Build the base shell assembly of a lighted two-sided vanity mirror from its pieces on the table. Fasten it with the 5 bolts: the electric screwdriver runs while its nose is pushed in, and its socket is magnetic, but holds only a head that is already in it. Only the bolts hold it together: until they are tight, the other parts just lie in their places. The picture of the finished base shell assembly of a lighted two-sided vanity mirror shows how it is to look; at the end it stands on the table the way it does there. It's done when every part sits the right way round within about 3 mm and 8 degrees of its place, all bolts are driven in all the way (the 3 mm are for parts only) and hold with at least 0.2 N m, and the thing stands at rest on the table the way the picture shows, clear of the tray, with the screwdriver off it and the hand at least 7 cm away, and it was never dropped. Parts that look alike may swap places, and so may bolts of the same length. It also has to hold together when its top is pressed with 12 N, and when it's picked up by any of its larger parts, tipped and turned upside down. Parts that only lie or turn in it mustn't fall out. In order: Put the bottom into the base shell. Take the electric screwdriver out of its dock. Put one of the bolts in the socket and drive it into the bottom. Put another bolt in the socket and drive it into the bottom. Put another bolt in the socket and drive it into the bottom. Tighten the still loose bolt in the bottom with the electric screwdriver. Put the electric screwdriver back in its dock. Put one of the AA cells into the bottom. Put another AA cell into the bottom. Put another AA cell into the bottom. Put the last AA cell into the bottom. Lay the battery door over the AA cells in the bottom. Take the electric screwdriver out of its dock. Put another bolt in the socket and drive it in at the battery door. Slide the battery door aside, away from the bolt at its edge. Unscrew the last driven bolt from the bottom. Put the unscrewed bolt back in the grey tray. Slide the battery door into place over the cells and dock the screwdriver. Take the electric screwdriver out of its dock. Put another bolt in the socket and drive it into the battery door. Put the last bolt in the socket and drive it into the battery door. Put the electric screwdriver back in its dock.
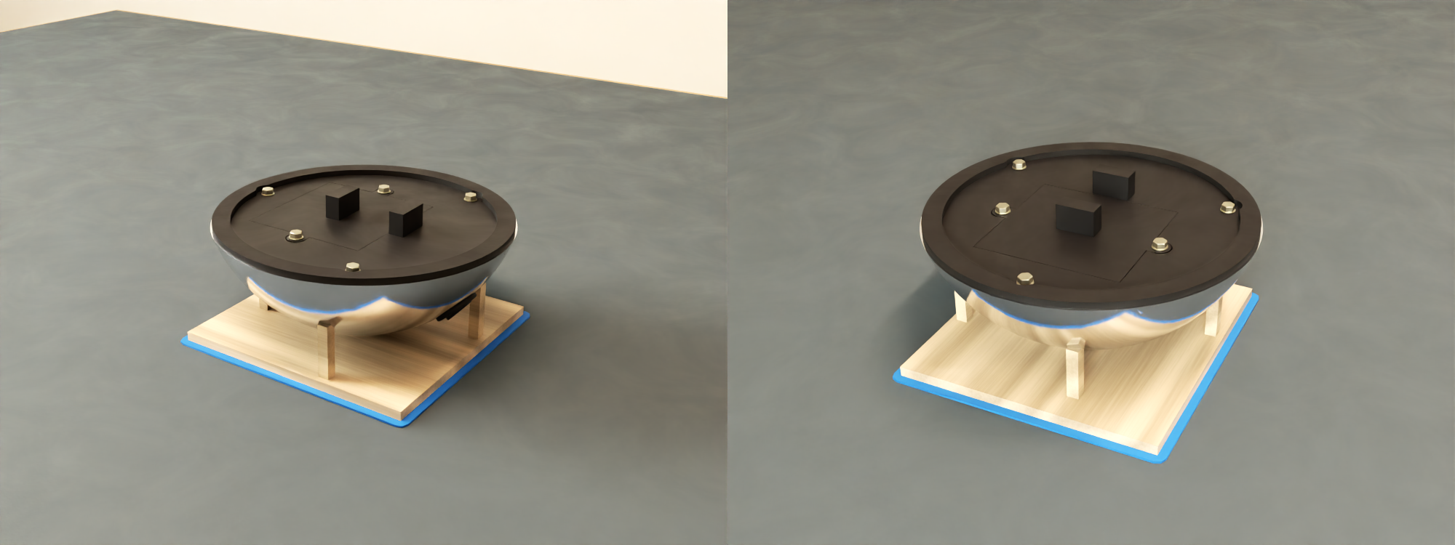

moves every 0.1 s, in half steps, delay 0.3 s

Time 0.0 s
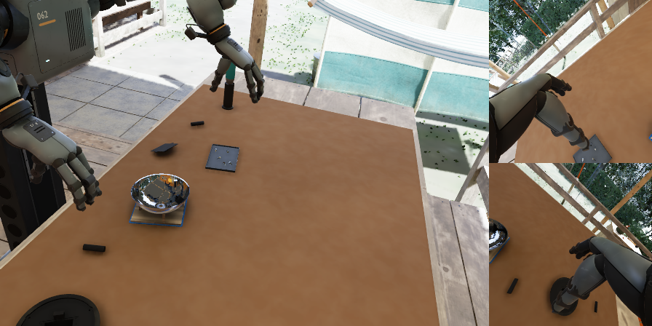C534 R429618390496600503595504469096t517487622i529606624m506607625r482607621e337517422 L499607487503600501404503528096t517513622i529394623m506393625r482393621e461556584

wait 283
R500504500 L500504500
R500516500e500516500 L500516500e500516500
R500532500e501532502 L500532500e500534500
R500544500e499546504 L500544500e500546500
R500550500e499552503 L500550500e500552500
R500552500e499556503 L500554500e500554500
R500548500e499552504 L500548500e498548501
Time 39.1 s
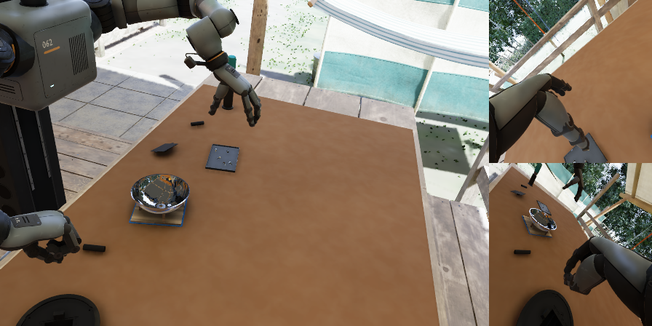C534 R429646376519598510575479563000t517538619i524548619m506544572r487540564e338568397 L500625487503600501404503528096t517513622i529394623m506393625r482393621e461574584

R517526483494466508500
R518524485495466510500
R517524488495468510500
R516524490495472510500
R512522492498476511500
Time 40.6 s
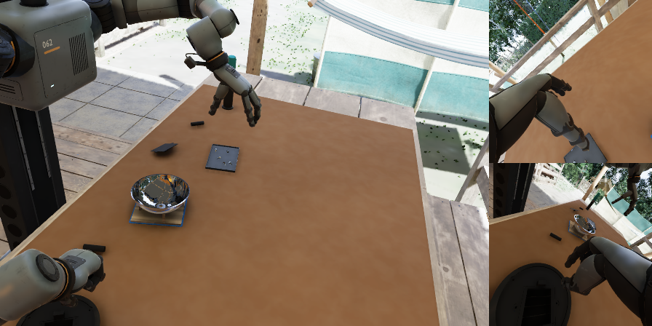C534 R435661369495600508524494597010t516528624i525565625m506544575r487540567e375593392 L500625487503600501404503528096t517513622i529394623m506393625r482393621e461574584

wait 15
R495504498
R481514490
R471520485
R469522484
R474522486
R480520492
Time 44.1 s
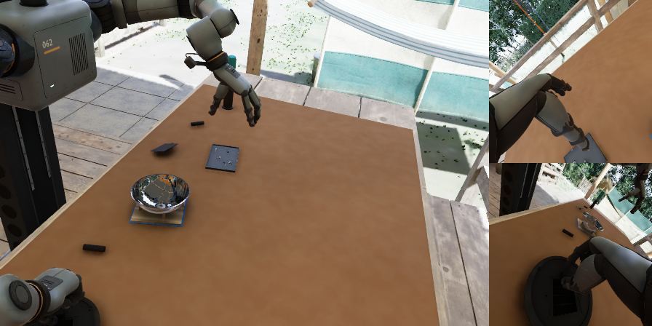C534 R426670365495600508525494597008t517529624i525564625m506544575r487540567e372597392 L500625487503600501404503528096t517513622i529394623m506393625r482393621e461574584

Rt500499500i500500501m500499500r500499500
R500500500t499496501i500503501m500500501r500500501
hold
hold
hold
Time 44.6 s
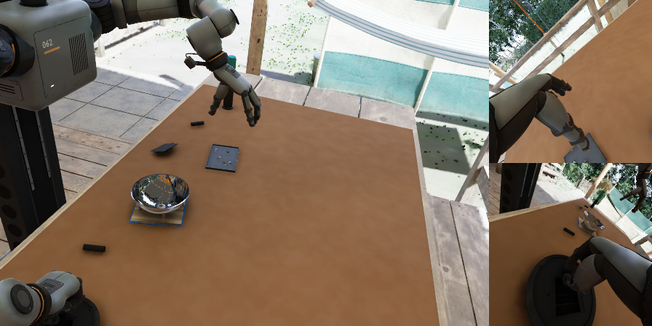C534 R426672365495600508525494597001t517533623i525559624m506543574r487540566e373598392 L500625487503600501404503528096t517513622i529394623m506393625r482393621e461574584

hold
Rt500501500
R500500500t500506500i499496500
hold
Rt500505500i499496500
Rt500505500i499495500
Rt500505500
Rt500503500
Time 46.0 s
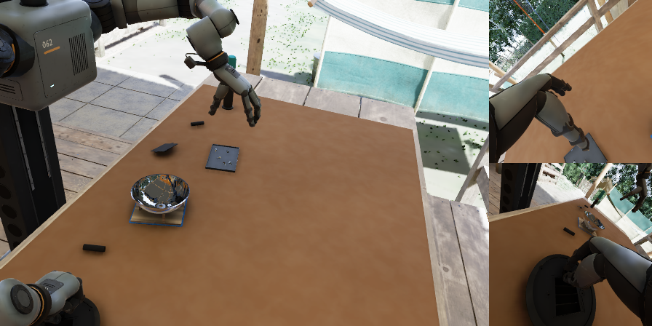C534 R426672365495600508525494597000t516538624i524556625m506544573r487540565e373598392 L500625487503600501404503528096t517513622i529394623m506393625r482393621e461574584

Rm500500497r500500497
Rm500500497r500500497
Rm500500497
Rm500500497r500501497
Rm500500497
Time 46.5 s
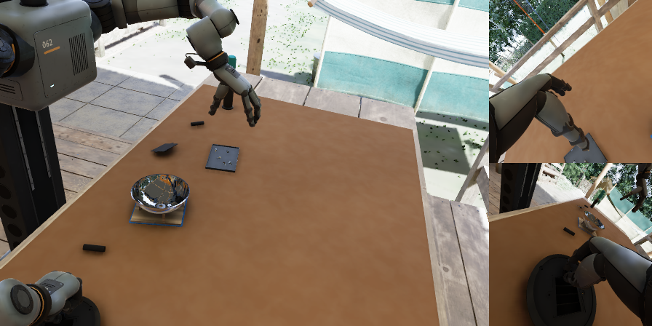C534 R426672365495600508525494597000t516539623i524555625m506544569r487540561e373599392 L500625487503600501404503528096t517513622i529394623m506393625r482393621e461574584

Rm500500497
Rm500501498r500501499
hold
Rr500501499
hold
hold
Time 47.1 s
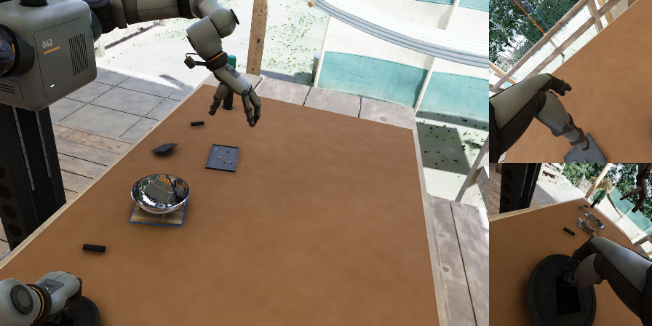C534 R426672365495600508525494597000t516539623i524555625m506545563r487542557e373598392 L500625487503600501404503528096t517513622i529394623m506393625r482393621e461574584

Ri499484493
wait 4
Rt504515494
hold
R500498500
R500492500t504515495
R500486500
R500474500
R501464502i499485494
R502454506i499486494
R503450509498498501500
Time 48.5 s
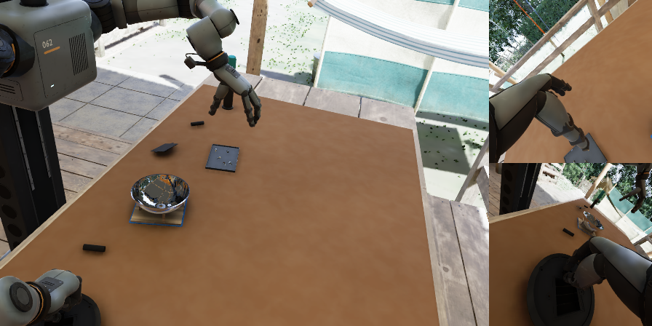C534 R426670365495600507525494597000t516538623i524555624m506545563r486543556e372598392 L500625487503600501404503528096t517513622i529394623m506393625r482393621e461574584

R507450519497492499500t505517494
R512454528494484496500
R513464529492474494500
R512476528491468493500e496470501
R511482526490466491500
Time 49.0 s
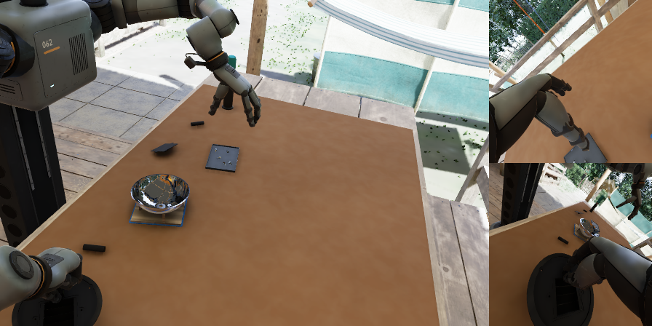C534 R427658368496600506520495598000t515538624i524554625m506545563r486543556e368589391 L500625487503600501404503528096t517513622i529394623m506393625r482393621e461574584

R511484526490466491500
R509486524490466491500
R509488524490464491500
R509490524490464491500
R511490524490466491500
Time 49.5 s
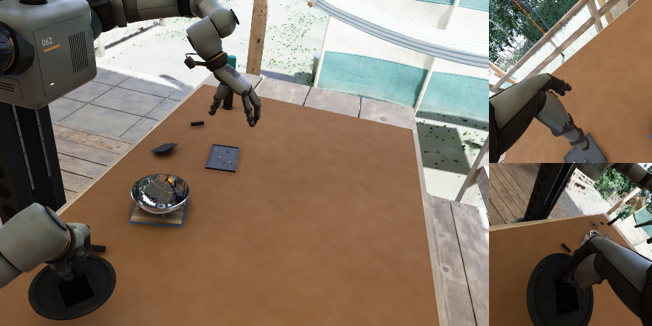C534 R430653375503600496490505599000t515538624i524554625m506545563r486543556e366582391 L500625487503600501404503528096t517513622i529394623m506393625r482393621e461573584

R511490524490466491500
R508492523493466492500
R508492523493466492500
R508494523493464492500
R510494522493464492500
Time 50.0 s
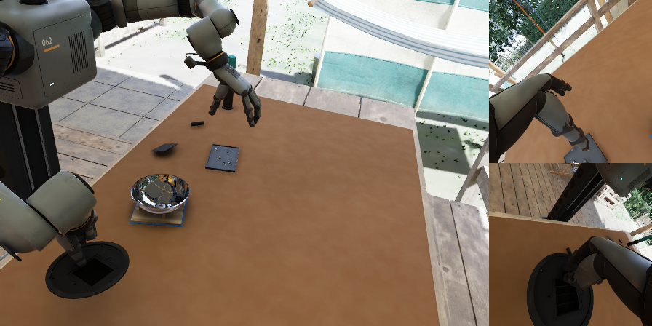C534 R432651380515598490459516590000t515538624i524554625m506545563r486543556e365578391 L500625487503600501404503528096t517513622i529394623m506393625r482393621e461573584

R509494520493466492500
R509494520493466492500
R507496521493464492500
R507496521493464492500
R509496520493464492500
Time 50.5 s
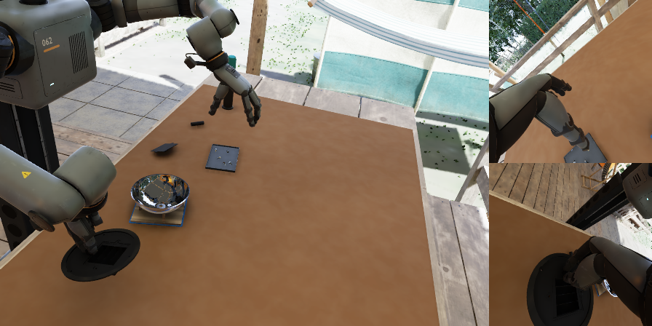C534 R434649385526596490434525571000t515538624i524554625m506545563r486543556e365576392 L500625487503600501404503528096t517513622i529394623m506393625r482393621e461573584

R509496520493464492500
R507496521494464494500t506517494
R507496521494466494500
R507498521495466493500
R509498520495464493500
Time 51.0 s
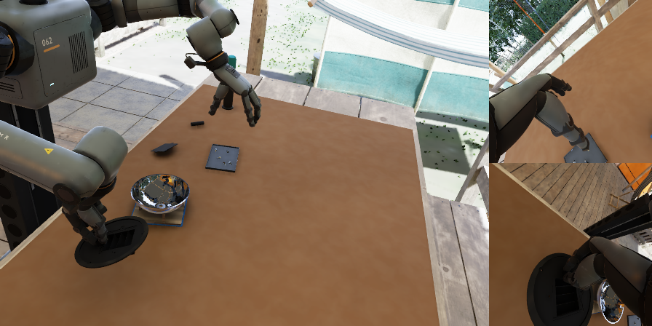C534 R437649391537593495415536539000t516538624i524554625m506545563r486543556e364574392 L500625487503600501404503528096t517513622i529394623m506393625r482393621e461573584

R509498518494464494500
R509498518494464494500e501490504
R509496518494464494500
R509496518494464494500
R509498518494464494500
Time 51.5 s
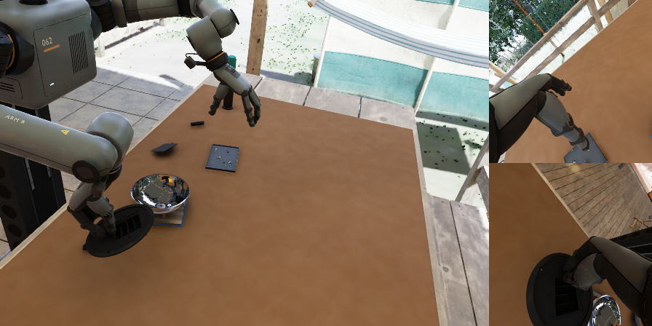C534 R439649395542591502410542511000t516538624i524554625m506545563r486543556e364574392 L500625487503600501404503528096t517513622i529394623m506393625r482393621e461573584

R509498518494464496500
R509498518494464496500
R509500518494464496500
R509500518494464496500
R509498518494464496500
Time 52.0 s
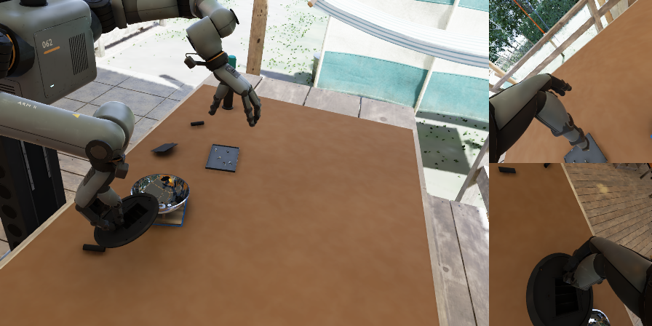C534 R442648399544589512414546477000t516538624i524554625m506545563r486543556e364572392 L500625487503600501404503528096t517513622i529394623m506393625r482393621e461574584

R509498518494464496500
R509500518492466496500
R509500518492464496500
R509500518492464496500
R508498516492464496500
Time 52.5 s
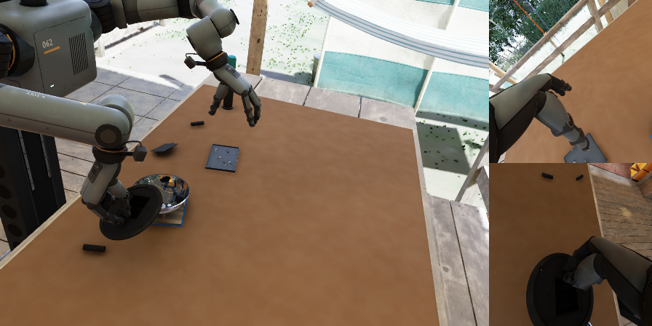C534 R446648404541588522431546444000t516538624i524554625m506545563r486543556e365572393 L500625487503600501404503528096t517513622i529394623m506393625r482393621e461574584

R509498518492464496500
R510500517492464496500
R510500517492464496500
R509500518492464496500
R508500516490466497500e501492502
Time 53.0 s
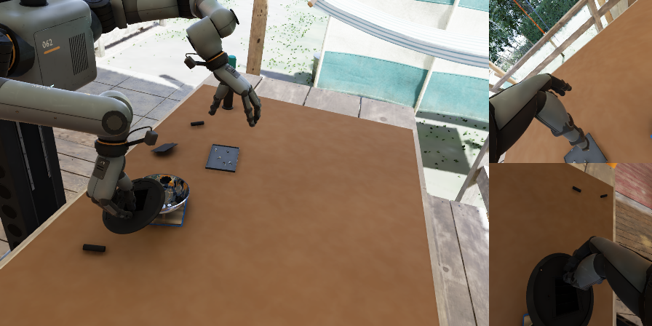C534 R449648409536589529453544423000t516538624i524554625m506545563r486543556e365571393 L500625487503600501404503528096t517513622i529394623m506393625r482393621e461574584

R508500516490466497500
R510500517490464497500
R509500518490464497500
R509500518490464497500
R509500518490466497500
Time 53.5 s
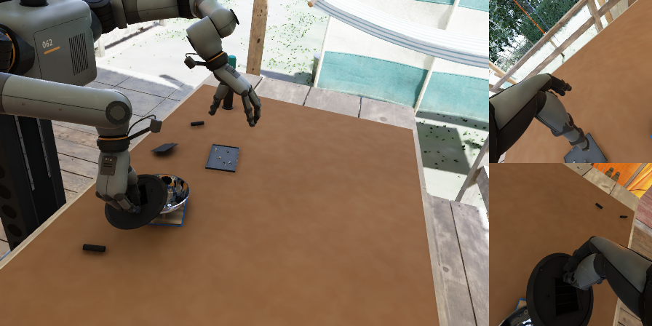C534 R452648414527591532486536408000t516538624i524554625m506545563r486543556e365571393 L500625487503600501404503528096t517513622i529394623m506393625r482393621e461574584

R509500518489466498500
R509500518489464498500
R509500518489464498500
R509502518489466498500
R508502516489466498500
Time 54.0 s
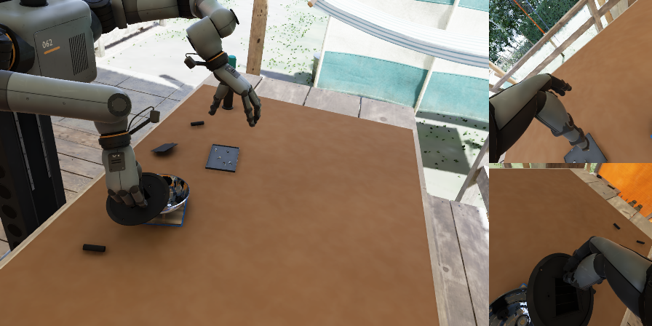C534 R455648419519593530516528405000t516538624i524554625m506545563r486543556e365571393 L500625487503600501404503528096t517513622i529394623m506393625r482393621e461574584

R507502519487466498500
R506500517487466498500
R509500518486466497500
R506502517486466497500
R506504517486466497500
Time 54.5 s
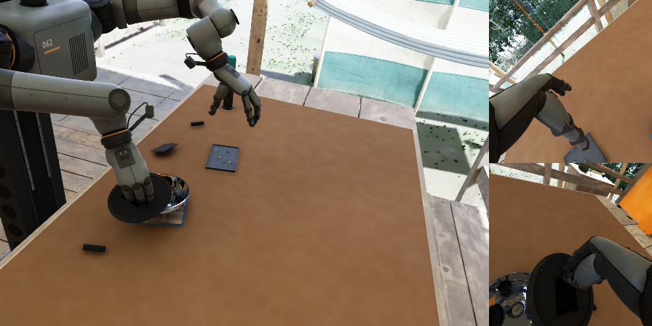C534 R457649424512596524546516413000t516538624i524554625m506545563r486543556e365571393 L500625487503600501404503528096t517513622i529394623m506393625r482393621e461574584

R505504515486466497500
R505502513486466497500
R505502513486468497500e501494502
R505504513487470498500
R505502513489474498500
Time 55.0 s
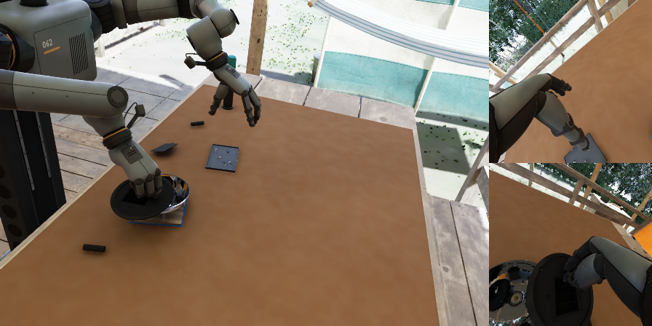C534 R460649429509599514572504431000t516538624i524554625m506545563r486543556e365571393 L500625487503600501404503528096t517513622i529394623m506393625r482393621e461574584

R503502509490478497500
R503502508492484496500
R503504508495490498500
hold
R501500502500498500500
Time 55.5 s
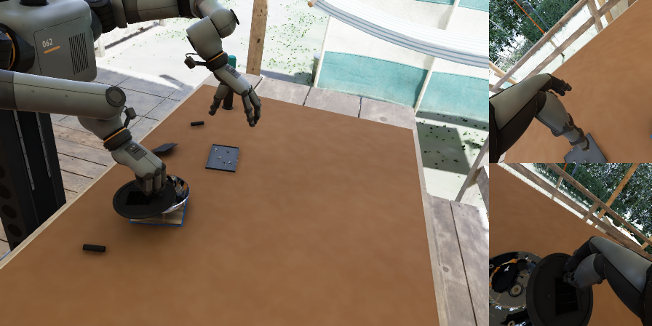C534 R461650432509599505587495451000t516538624i524554625m506545563r486543556e365570393 L500625487503600501404503528096t517513622i529394623m506393625r482393621e461574584

hold
hold
hold
hold
hold
hold
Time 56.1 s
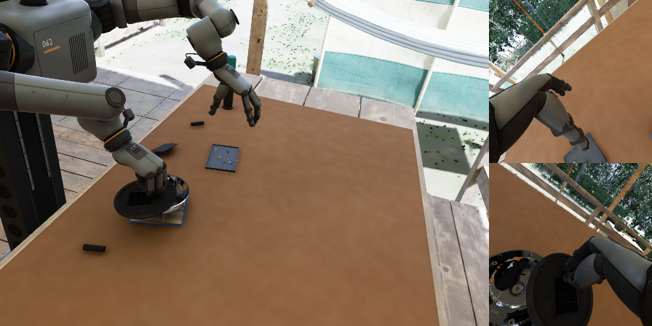C534 R461651433510599504589493454000t516538624i524554625m506545563r486543556e366571393 L500625487503600501404503528096t517513622i529394623m506393625r482393621e461574584

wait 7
R501500502499500503500
R506502517496502508500
R512502534497506514500
R515502543496508518500 L501500502
R518502545496508518500
R519508553496504512500
R519514559e570510524
R516520552
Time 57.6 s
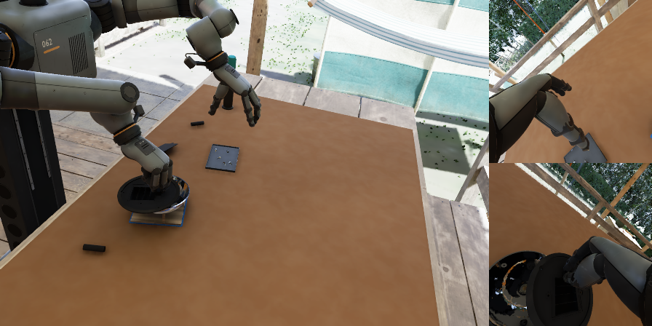C534 R463652439500600501587500451000t516538624i524554625m506545563r486543556e376572394 L500625487503600501404503528096t517513622i529394623m506393625r482393621e461574584

R513524536
R506526521
R500526506
R498516501
hold
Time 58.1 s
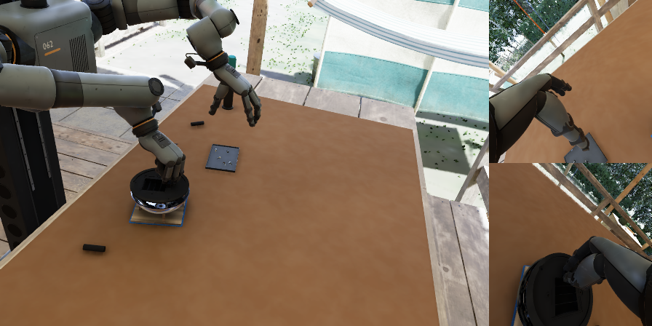C534 R467656452495600500586504450000t516538624i524554625m506545563r486543556e392576400 L500625488503600501404503528096t517513622i529394623m506393625r482393621e461574584

hold
R500498500
hold
hold
hold
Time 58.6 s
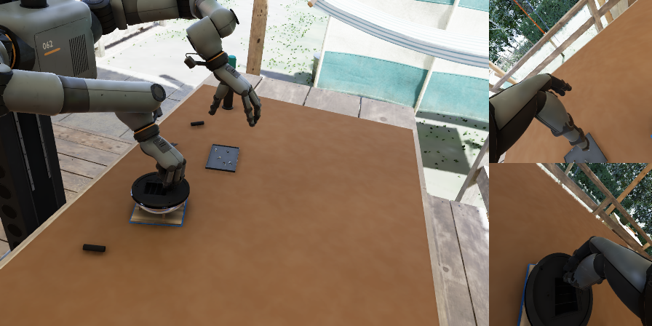C534 R467660453495600500586504450000t516538624i524554625m506545563r486543556e394578400 L500625487503600501404503528096t517513622i529394623m506393625r482393621e461574584

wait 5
R500500500
R500502500
hold
R498502501
R498502501
R498502501502498499500
R500500500
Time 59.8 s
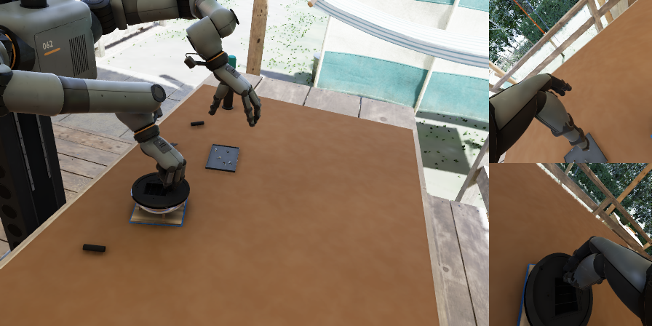C534 R468660453495600500586504450000t516538624i524554625m506545563r486543556e394578400 L500625487503600501404503528096t517513622i529394623m506393625r482393621e461574584

R500500500500500500500i499487494
hold
R500498500
hold
hold
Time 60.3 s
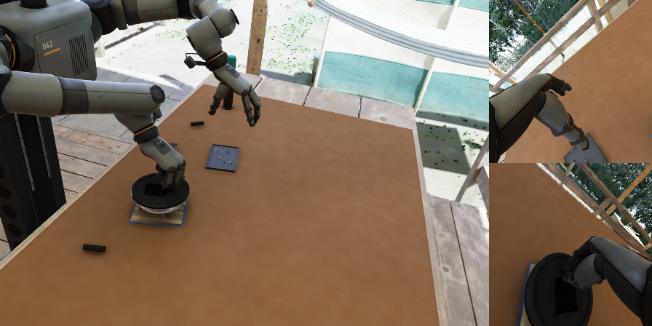C534 R467661453495600500587504450000t516538624i524555624m506545563r486543556e394578400 L499625487503600501404503528096t517513622i529394623m506393625r482393621e461574584

R500500500
R500502500
R500504500
hold
R500502500
hold
R500500500498500501500
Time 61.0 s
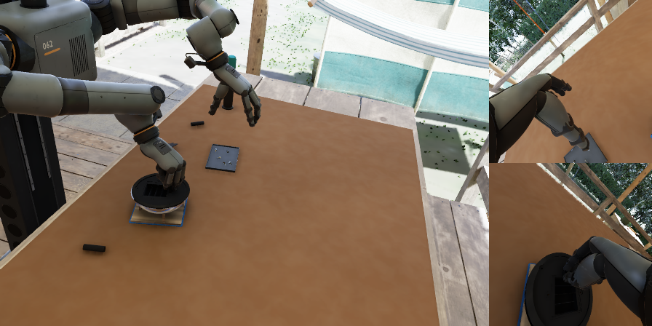C534 R467661453495600500587504450000t516538624i524555624m506545563r486543556e394578400 L500625487503600501404503528096t517513622i529394623m506393625r482393621e461574584

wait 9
Rt505515495i499488496
Rt502506498i499495498
Rt500499500i500501500
R500502500t500499500
Rt500499500i500502500
Rt500498500i500502500
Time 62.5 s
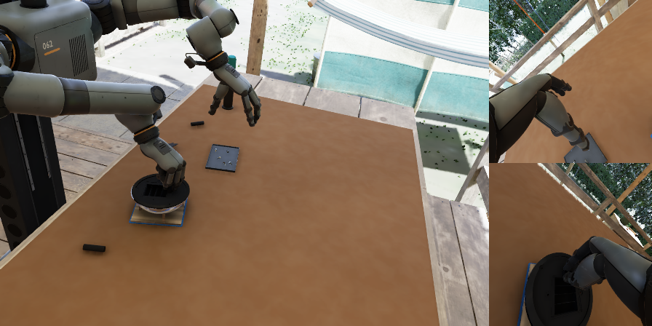C534 R467661453495600499587504450000t516538624i524555625m506545563r486543556e395578400 L499625487503600501404503528096t517513622i529394623m506393625r482393621e461574584

Rt500496500i500504500
Rt501496500i501504500
Ri500504500
Rt500499500i500503500
Rt500498500i500503500m500500501r500500501
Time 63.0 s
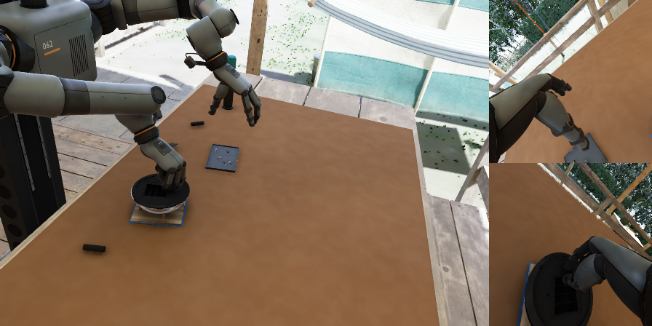C534 R467662453495600499587504450002t516533624i525559624m506545563r486543556e395578400 L500625487503600501404503528096t517513622i529394623m506393625r482393621e461574584

Rt500496500i501507500m500499505r500499505
Ri501507500m500498507
Ri501507500m500499508r500499505
Rt500498500i500503501m500500506r500499505
R500490500i500500501m500500504r500499505
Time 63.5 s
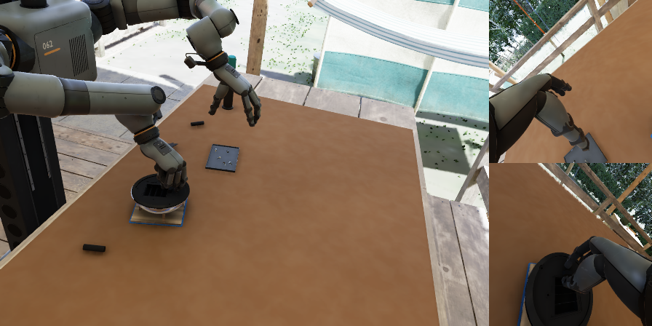C534 R467662453495600499587504450010t516529624i525566624m506544568r487542560e395578400 L500625487503600501404503528096t517513622i529394623m506393625r482393621e461574584

R499478498t501498500i500501501m500500503r500499504
R500472494i500497500
R500474487i500498500
R500474483t500499500
R499474485
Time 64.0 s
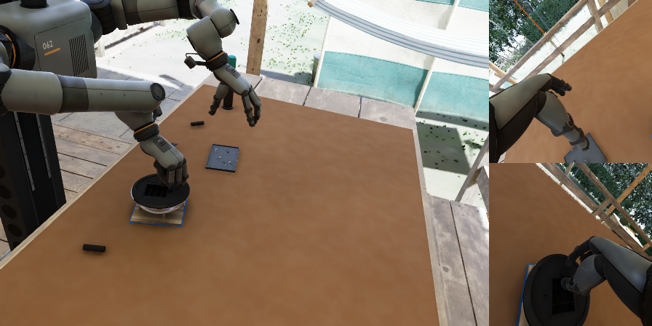C534 R467659452495600499587504450013t517527624i526569625m506543575r487540566e394577400 L500625487503600501404503528096t517513622i529394623m506393625r482393621e461574584

R500482489
hold
hold
hold
hold
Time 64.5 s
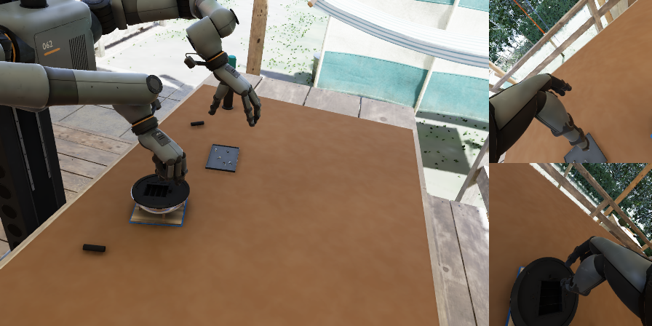C534 R467653449495600499587504450013t517526624i525567625m506544575r487540567e389574398 L499625487503600501404503528096t517513622i529394623m506393625r482393621e461574584

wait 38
Rt501501500i500502500
Rt518508500i502520501m500501512r500500504
Rt541525491i505547493m500521540r500503524
Rt549543476i507562479m500569547r498537551
Rt535552464i506556468m500607511r493589537
Rt512540471m500591481r491602500
Rt501521484i502515484m500544476r493572474
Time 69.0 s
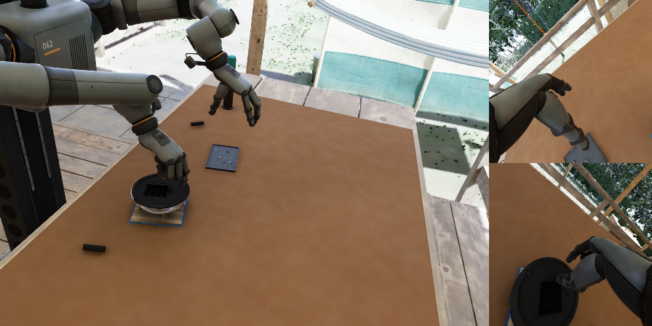C534 R468653449495600499587504450020t547539621i528600624m506551604r487540582e389574398 L500625487503600501404503528096t517513622i529394623m506393625r482393621e461574584

Rt498508495m500514486
Rt500503498
hold
Rt499501499
hold
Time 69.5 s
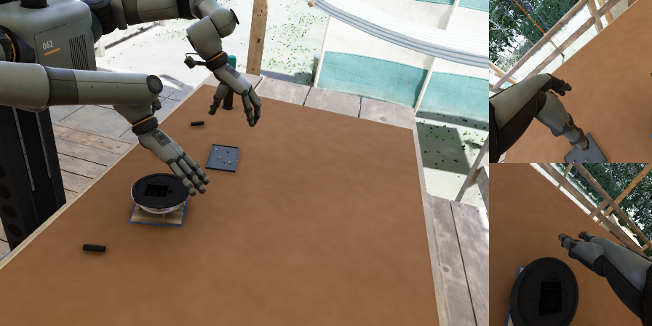C534 R468653449495600499587504450048t572585588i534645593m506654600r478646595e389574398 L500625487503600501404503528096t517513622i529394623m506393625r482393621e461574584

hold
hold
hold
hold
hold
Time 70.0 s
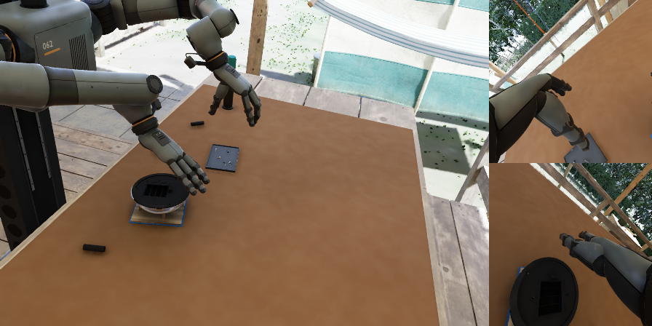C534 R468653449495600499587504450047t571587586i534646592m506655599r478647594e389574398 L500625487503600501404503528096t517513622i529394623m506393625r482393621e461574584

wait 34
R501500504 L499500504 B499500506
R506500511500498500500 L503500514500498500500 B496500516
R515498524499494498500 L508500533500494500500 B494500528
R520498539499490498500 L507498550500490500500 B492500539
R522498543500490500500 L507498555500490500500 B489499549
R519498540500492500500 L506500551500490500500 B487499557
R513498538500492500500 L499500545500492500500 B485499564
